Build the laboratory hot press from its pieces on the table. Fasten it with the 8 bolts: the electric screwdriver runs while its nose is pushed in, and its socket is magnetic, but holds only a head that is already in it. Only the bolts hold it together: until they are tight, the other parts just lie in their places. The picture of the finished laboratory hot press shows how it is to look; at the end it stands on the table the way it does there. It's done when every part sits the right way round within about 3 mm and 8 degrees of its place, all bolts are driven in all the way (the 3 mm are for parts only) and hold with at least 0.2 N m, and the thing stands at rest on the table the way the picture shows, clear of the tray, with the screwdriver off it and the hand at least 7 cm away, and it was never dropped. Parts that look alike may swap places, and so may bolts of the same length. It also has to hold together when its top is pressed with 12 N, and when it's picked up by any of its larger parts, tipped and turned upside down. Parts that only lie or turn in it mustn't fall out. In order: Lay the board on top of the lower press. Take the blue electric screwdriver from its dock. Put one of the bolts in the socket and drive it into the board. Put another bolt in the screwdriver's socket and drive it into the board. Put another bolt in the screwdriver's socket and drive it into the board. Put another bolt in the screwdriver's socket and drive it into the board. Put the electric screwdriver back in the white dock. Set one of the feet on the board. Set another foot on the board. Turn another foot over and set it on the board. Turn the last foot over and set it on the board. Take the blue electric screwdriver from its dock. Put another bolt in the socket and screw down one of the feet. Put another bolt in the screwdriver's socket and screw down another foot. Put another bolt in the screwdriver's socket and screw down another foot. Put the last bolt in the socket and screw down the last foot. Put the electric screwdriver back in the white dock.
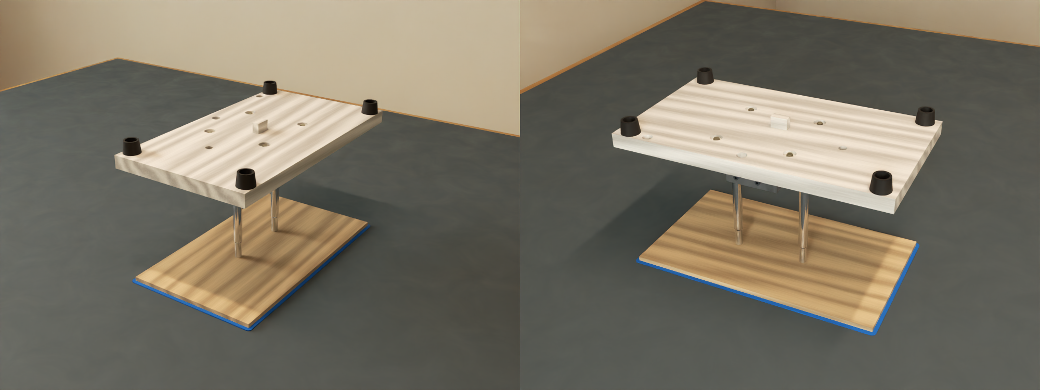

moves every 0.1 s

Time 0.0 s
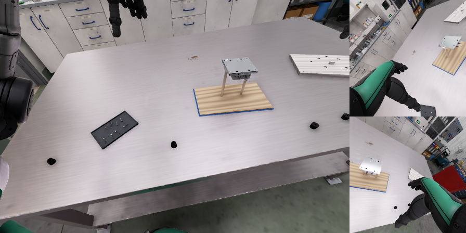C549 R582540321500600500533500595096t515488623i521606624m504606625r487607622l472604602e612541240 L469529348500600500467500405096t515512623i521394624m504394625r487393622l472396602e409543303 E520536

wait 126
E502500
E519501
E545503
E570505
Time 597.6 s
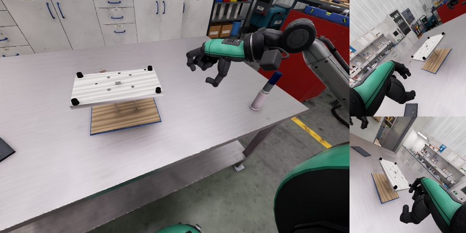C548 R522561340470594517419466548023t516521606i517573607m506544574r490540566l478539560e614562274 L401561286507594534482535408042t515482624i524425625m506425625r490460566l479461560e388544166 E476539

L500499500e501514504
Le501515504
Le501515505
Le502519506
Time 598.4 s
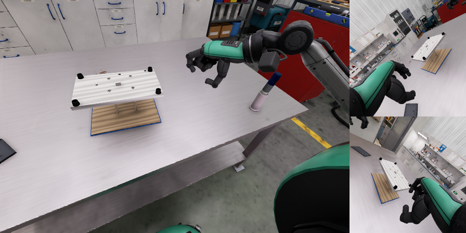C548 R522562341470594517419466548023t516521606i517573607m506544574r490540566l478539560e614562274 L401562286507594534482535408042t515482624i524425625m506425625r490460566l479461560e388555169 E476539

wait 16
Rt500499501i500501502
Rt501496508i499507510m500500510r500499504l501500501
Rt503486515i501518516m499507529r499500522l501498512
Rt501475515i502523514m498535546r497524549l499508536
Rt498474507i504522505m499554537r497552550l495539546
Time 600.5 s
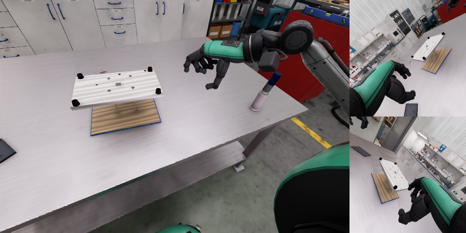C548 R522562341470594517419466548053t519506622i517594624m505553607r489542595l480537577e614562274 L401562286507594534482535408042t515482624i524425625m506425625r490460566l479461560e388555169 E476539

Rt498483501i502511500m499547518r498562528l492564527
Rt498492499i503505499r500542505l494553504
Rm500514500r500519498l499522495
Rt499499500m500508500r500507498l500508496
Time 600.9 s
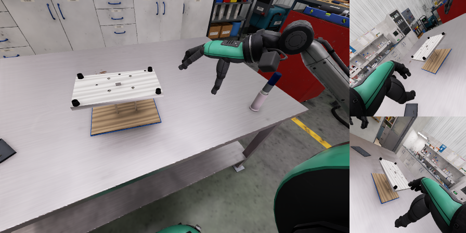C548 R522562341470594517419466548096t516489623i520606624m504600626r487602623l472599605e614562274 L401562286507594534482535408042t515482624i524425625m506425625r490460566l479461560e388555169 E476539

hold
hold
hold
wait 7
R506502502502500497500
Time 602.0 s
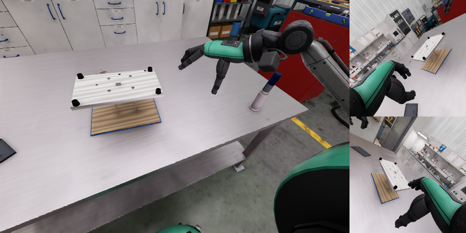C548 R522562341470594517419466548096t515488623i521606624m504606626r487607621l472604602e614562274 L401562286507594534482535408042t515482624i524425625m506425625r490460566l479461560e388555169 E476539

R514505506505501493500
R521509509509501490500
R527511511511500487500
R530512512512499486500
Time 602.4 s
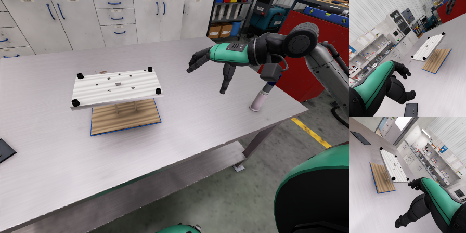C548 R531565344483594528415471545096t515488623i521606624m504606626r487607621l472604602e615565271 L401562286507594534482535408042t515482624i524425625m506425625r490460566l479461560e388555169 E476539

R530512513512498486500
R530513513512498486500
R530513512513499486500
R530513512514500487500
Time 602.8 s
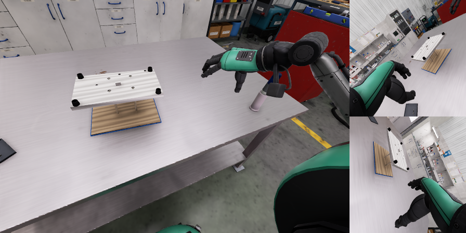C548 R544571351501589545409482538096t515488623i521606624m504606626r487607621l472604602e614569265 L401562286507594534482535408042t515482624i524425625m506425625r490460566l479461560e388555169 E476539

R529513512514501487500
R529514512513502487500
R528514513513504487500
R528513513513506487500
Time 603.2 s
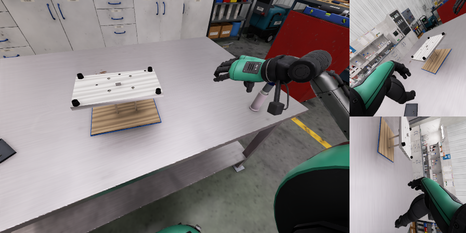C548 R558576357518577561408491538096t515488623i521606624m504606626r487607621l472604602e614574257 L401562286507594534482535408042t515482624i524425625m506425625r490460566l479461560e388555169 E476539

R527512512512507488500
R525512511512508488500
R524512511511510488500
R524512511510511488500
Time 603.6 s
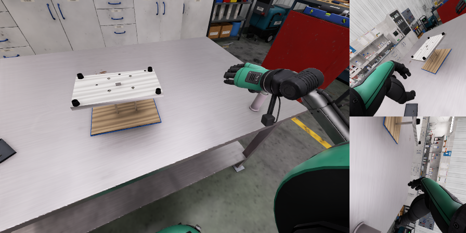C548 R569581362538561570412500548096t515488623i521606624m504606626r487607621l472604602e612577250 L401562286507594534482535408042t515482624i524425625m506425625r490460566l479461560e388555169 E476539

R523512512510511489500
R523511512510511489500
R523511511509512489500
R523511512508512488500
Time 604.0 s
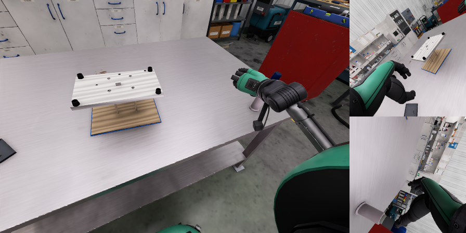C548 R580585367559543569422506563096t515488623i521606624m504606626r487607621l472604602e608583248 L401562286507594534482535408042t515482624i524425625m506425625r490460566l479461560e388555169 E476539

R524511513508512488500
R525512514508512487500
R525512513508512487500e485515505
R523510512507510488500
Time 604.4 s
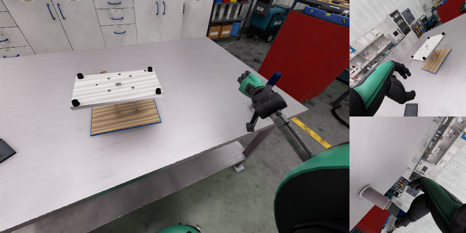C548 R592589373576523560436511576096t515488623i521606624m504606626r487607621l472604602e602589250 L401562286507594534482535408042t515482624i524425625m506425625r490460566l479461560e388555169 E476539

R520507510505507489500
R517504508504504492500
R517503506502502497500
R513502505
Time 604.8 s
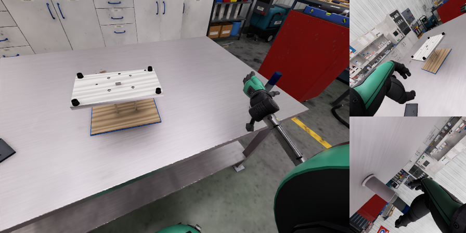C548 R600591376583511555444513582096t515488623i521606624m504606626r487607621l472604602e599591251 L401562286507594534482535408042t515482624i524425625m506425625r490460566l479461560e388555169 E476539

hold
hold
R500499499 L500500500
hold
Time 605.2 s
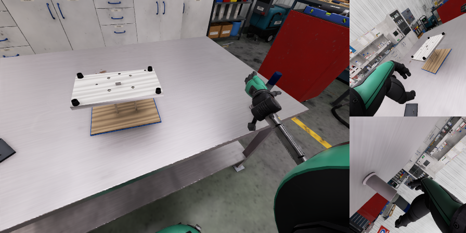C548 R601591377582511555443513581096t515488623i521606624m504606626r487607621l472604602e600591251 L401562286507594534482535408042t515482624i524425625m506425625r490460566l479461560e388555169 E476539

hold
hold
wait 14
R507500503
R518501507
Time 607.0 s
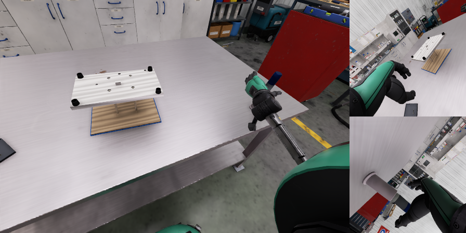C548 R602591377582511556443513581096t515488623i521606624m504606626r487607621l472604602e600591251 L401562286507594534482535408042t515482624i524425625m506425625r490460566l479461560e388555169 E476539

R525502509
R527503510
R525502510
R522501509
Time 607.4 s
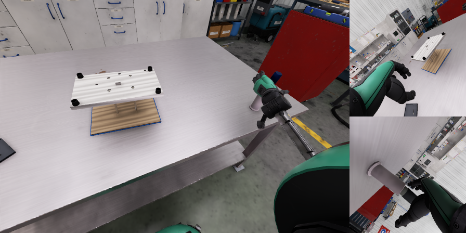C548 R613593381583511555444513582096t515488623i521606624m504606626r487607621l472604602e603588253 L401562286507594534482535408042t515482624i524425625m506425625r490460566l479461560e388555169 E476539

R517500507
R513501505
R510501504
R508501503
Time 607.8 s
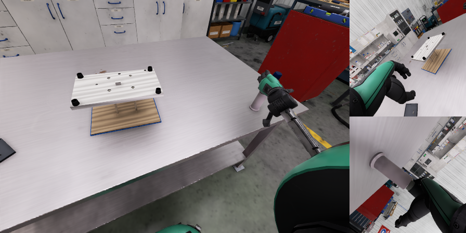C548 R619593384583511555444513582096t515488623i521606624m504606626r487607621l472604602e604586255 L401562286507594534482535408042t515482624i524425625m506425625r490460566l479461560e388555169 E476539

R505500502
hold
hold
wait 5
Rt501502501i500496501m500499500
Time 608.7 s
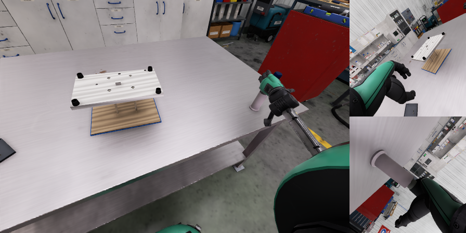C548 R621593384583511555444513582096t515488623i521606624m504606626r487607621l472604602e605585255 L401562286507594534482535408042t515482624i524425625m506425625r490460566l479461560e388555169 E476539

Rt506519504i500465501m500480499r500490502l500499501
Rt513546500i499438479m501445480r501456495l502477507
Rt514565485i499443448m501439454r502435469l505445497
Rt510554477i497474444m501462444r503447444l506436467
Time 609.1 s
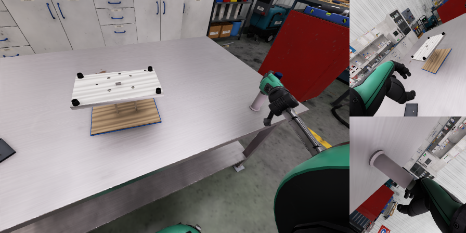C548 R620592387583511555444513582000t528534623i520543601m505551603r488559613l473574609e605585258 L401561288507594534482535408042t515482624i524425625m506425625r490460566l479461560e389554171 E476539

Rt506526484i500499464m500488465r502478447l504463449
Rt503510491i501504484m500499487r501497474l500490461
Rt502506494i500504489m500501492r500501491l499502483
Rt501504496i501505490m500501492r500502491l500504485
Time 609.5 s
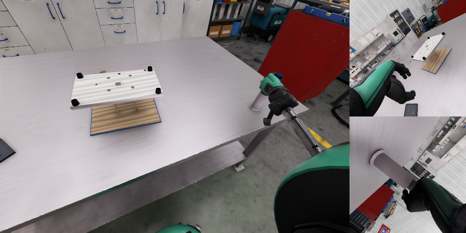C548 R621592387583511555444512582000t534560606i520539572m505538572r490535570l478534568e604585258 L401561288507594534482535408042t515482624i524425625m506425625r490460566l479461560e388554171 E476539

Rt500504497i500505490m500502491r500502490l501503487
Rt500504498i500506489m500502490r500503489l501504486
Rt500503498i500506489m500503490r499504488l501505485
R500499497i501507488m500504490r499505487l501506484
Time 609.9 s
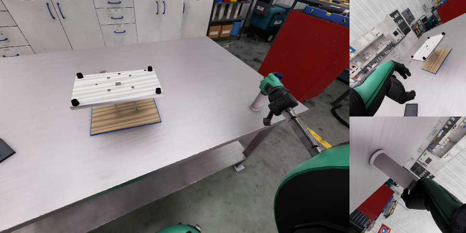C548 R621592387583511555444512582000t535563604i520539571m506537570r491534568l478534567e604585258 L401561288507594534482535408042t515482624i524425625m506425625r490460566l479461560e389554171 E476539

R500495497i501507487m500504489r499506487l501507483
R499488497i500508487m500505489r499506486l500508481
R499479497m500506488r499507486
R499472498i500508487r499508486
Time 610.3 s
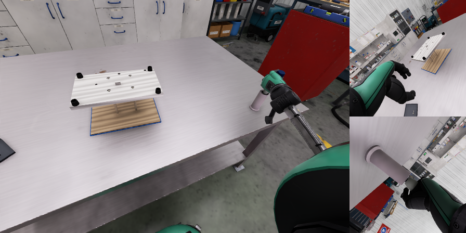C548 R621588386583511555444513582000t535563603i520538569m506536569r491533566l478533566e606583257 L401561288507594534481535408042t515482624i524425625m506425625r490460566l479461560e388554171 E476539

R499467499i500508487r499508486
R499466500m499507489r499508485l500509481
R499466501
R500466500
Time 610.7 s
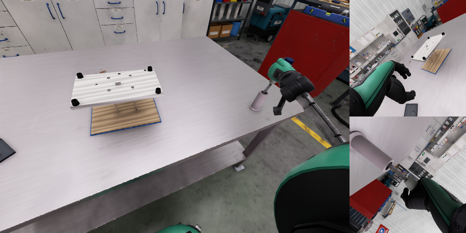C548 R620575384582511555443513581000t535563603i520537568m506536568r491532566l478532565e611577257 L401562286507594534482535408042t515482624i524425625m506425625r490460566l479461560e388555169 E476539

R500465499i500508487
R500468499l500509481
R500472500
R500479500r499508485l500509480
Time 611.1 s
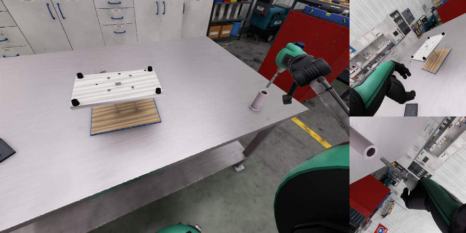C548 R620562384582511556443513581000t535563603i520537568m506535568r491532566l479532565e614571260 L401562286507594534482535408042t515482624i524425625m506425625r490460566l479461560e388555169 E476539

R500489500
hold
Rl500510480
hold
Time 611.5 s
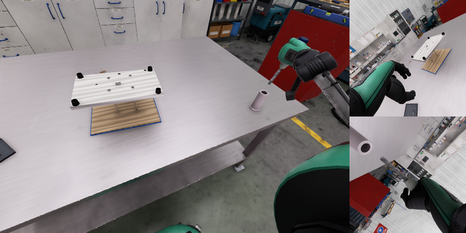C548 R621559384583511555444513582000t535563603i520537568m506535568r491532565l479531564e615570260 L401562286507594534482535408042t515482624i524425625m506425625r490460566l479461560e388555169 E476539

Rm499508490l500510479
hold
Rl499511481
Rm499508491
hold
Rl499511482
hold
Ri499509488
hold
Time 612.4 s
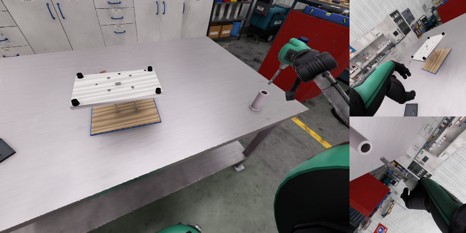C548 R621559384583511555444513582000t535563603i520537568m505535568r491532565l479529563e615570260 L401562286507594534482535408042t515482624i524425625m506425625r490460566l479461560e388555169 E476539

Rl499511483
hold
hold
Rm500508491
hold
Rl499511483
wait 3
Rl498511484
Ri500509488
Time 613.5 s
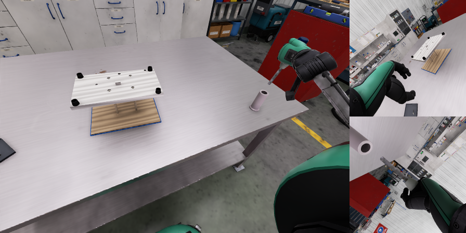C548 R621559384583511555444513582000t535563603i520537568m506536569r491532565l479530563e615570260 L401562286507594534482535408042t515482624i524425625m506425625r490460566l479461560e388555169 E476539

hold
hold
hold
Rm499508491
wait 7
Ri501509487
Rl499511484
hold
hold
hold
hold
hold
hold
Ri500509488
hold
Rr500509486
hold
Rl498511485
hold
Rl499511485
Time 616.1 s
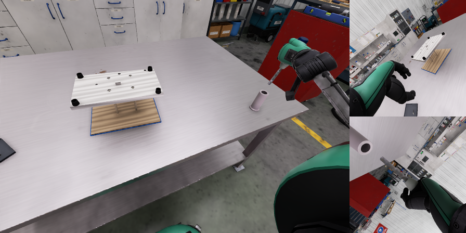C548 R621559384583511555444513582000t535563603i520537568m505536569r491532565l478530563e615570260 L401562286507594534482535408042t515482624i524425625m506425625r490460566l479461560e388555169 E476539

Rr499508486
hold
hold
Rl498510484
hold
hold
hold
Ri499509487m500508490
Rr499508485
Rl499511484
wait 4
Ri500509487
hold
hold
Rr498508485
hold
hold
Ri501508487
hold
Rr499508485
Rm499508490
hold
hold
hold
Rl498510483
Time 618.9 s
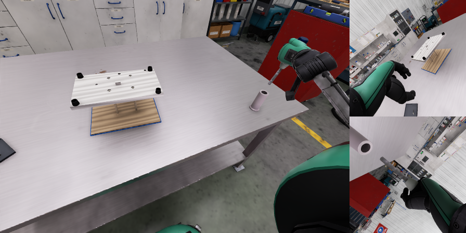C548 R621559384583511555444513582000t535563603i520537568m505536569r491532565l479530563e615570260 L401562286507594534482535408042t515482624i524425625m506425625r490460566l479461560e388555169 E476539

Rr500508485
hold
Ri500509487l499511484
hold
hold
hold
hold
Rr499508486
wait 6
Rm500508490 Li500499500
Lt500506501i498492501m500508497
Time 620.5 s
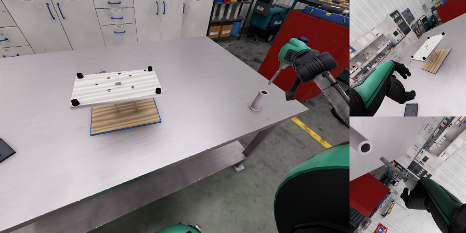C548 R621559384583511555444513582000t535563603i520537568m505536569r491532565l479530563e615570260 L401562286507594534482535408042t515482624i524424625m506425625r490460566l479461560e388555169 E476539

Lt500517501i495481501m499525479
Ri499509488 Lt500525500i494479500m500528464
Lt500523498i494483498m501519459
Lt501514497i496488497m501507476
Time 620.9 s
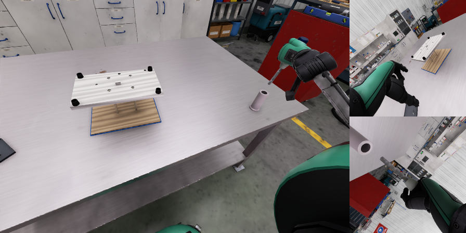C548 R621559384583511555444513582000t535563603i520537568m506536569r491532565l479530563e615570260 L401562286507594534482535408063t514507625i517401626m506455588r490460566l479461560e388555169 E476539

Rr498508486 Lm500503490
Lm500500494
hold
Ri500509487
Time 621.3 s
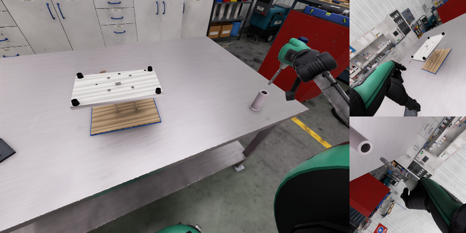C548 R621559384583511555444513582000t535563603i519537568m506536569r490532565l479530563e615570260 L401562286507594534482535408072t515512623i515394624m506456575r490460566l479461560e388555169 E476539

Rr499508486
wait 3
Ri501509488
hold
hold
Rr500508486
hold
Rm499508490
R497491499500499501500
R493480498501497501500
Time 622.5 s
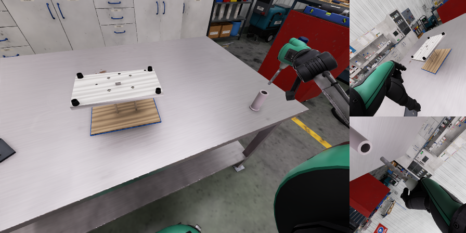C548 R620558384582511556443513581000t535563603i520537568m505536569r491532565l479530563e615570260 L401562286507594534482535408072t515513623i515394624m506456574r490460566l479461560e388555169 E476539

R481476496503494501500
R466481493506492502500r499508486
R456488490509491502500
R454491487511491502500l500511485
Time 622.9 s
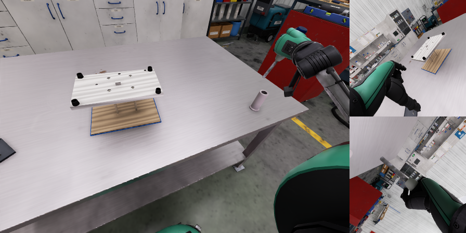C548 R607550382576507565435505575000t535563603i520537568m505536569r491532565l479530563e614572259 L401562286507594534482535408072t515513623i515394624m506456574r490460566l479461560e388555169 E476539

R454493487512491502500l499511485
R454494487512491502500
R454495488511491502500
R454495489510491501500
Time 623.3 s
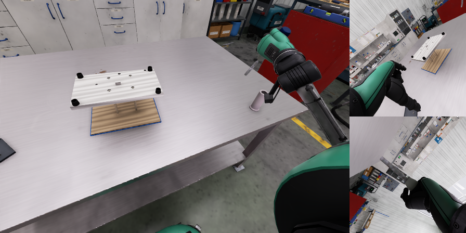C548 R587548377566497575425491566000t535563603i520537568m505536569r491532565l479530563e608582256 L401562286507594534482535408072t515513623i515394624m506456574r490460566l479461560e388555169 E476539

R453495490509491500500
R453494490508491499500
R453493492506491498500e490509507
R453493495504492498500i500509487
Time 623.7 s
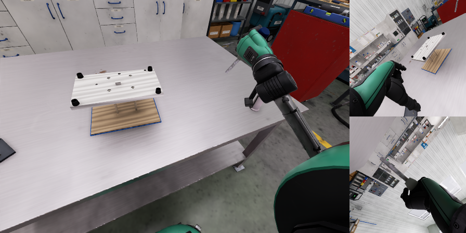C548 R567545373556487582417485554000t535563603i520537568m505536569r491532565l479530563e602588257 L401562286507594534482535408072t515513623i515394624m506456574r490460566l479461560e388555169 E476539

R452493498502493497500
R452492499500493497500
R453492501498493496500r498508486
R453492502496493496500
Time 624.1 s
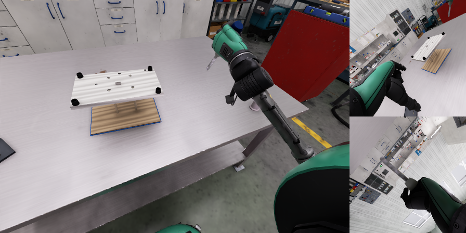C548 R546541375547483587412488546000t535563603i520537568m505536569r491532565l479530563e599587270 L401561288507594534482535408072t515513623i515394624m506456574r490460566l479461560e389554171 E476539

R453492504494493495500
R453493505492493495500
R453493507491494495500
R453494508490494495500r499508486
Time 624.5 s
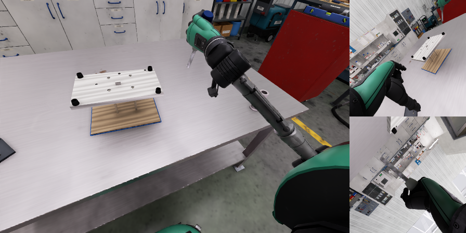C548 R525539375538488592408499539000t535563603i520537568m505536569r490532565l479530563e593582285 L401561286507594534482535408072t515513623i515394624m506456574r490460566l479461560e388555169 E476539

R452494508490493495500m500508490l498511485
R452495508489493496500
R452495508489493496500
R452495507489493496500
